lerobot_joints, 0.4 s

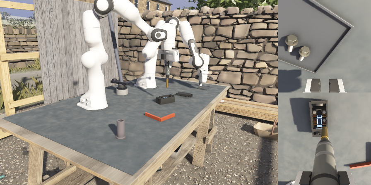R joints 18 -5 25 132 3 53 -21, 423 -14 284, 1 1 -100, 89 -46 0, 31. L joints -12 23 -10 137 14 25 -183, 499 557 50, -6 -6 -100, 54 -84 2, 10. Camera 1057 -1378 490, -52 81 -27, 84 54 2
{"right_j1.pos": 18.3, "right_j2.pos": -5.2, "right_j3.pos": 24.9, "right_j4.pos": 131.7, "right_j5.pos": 3.3, "right_j6.pos": 52.7, "right_j7.pos": -21.2, "right_grip.pos": 38, "left_j1.pos": -12.4, "left_j2.pos": 23.2, "left_j3.pos": -10.4, "left_j4.pos": 136.6, "left_j5.pos": 14.4, "left_j6.pos": 25.4, "left_j7.pos": -182.6, "left_grip.pos": 13}

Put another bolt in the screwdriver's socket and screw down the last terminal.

{"right_j1.pos": 18.3, "right_j2.pos": -5.3, "right_j3.pos": 24.9, "right_j4.pos": 131.6, "right_j5.pos": 3.3, "right_j6.pos": 52.9, "right_j7.pos": -21.3, "right_grip.pos": 0, "left_j1.pos": -19.2, "left_j2.pos": 24.5, "left_j3.pos": -7.0, "left_j4.pos": 137.8, "left_j5.pos": 8.2, "left_j6.pos": 18.1, "left_j7.pos": -198.5, "left_grip.pos": 13}
